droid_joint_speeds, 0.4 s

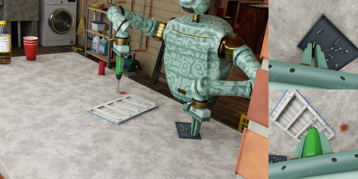R joints 126 25 -106 89 -101 101 -126, 553 -111 955, 0 0 -100, -43 -90 0, 31. L joints 73 61 -67 106 -140 108 -11, 498 329 776, 0 0 -100, -31 -95 0, 9. Torso joints 205. Base. Camera 1642 1023 1415, -69 -64 -34, -70 70 9

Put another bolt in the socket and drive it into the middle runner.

[0.00, 0.00, 0.00, 0.00, 0.00, 0.00, 0.00, 0.81, 0.00, -0.01, -0.01, -0.01, 0.00, -0.01, -0.02, 1.00, 0.000, 0.000, 0.000, 0.000]
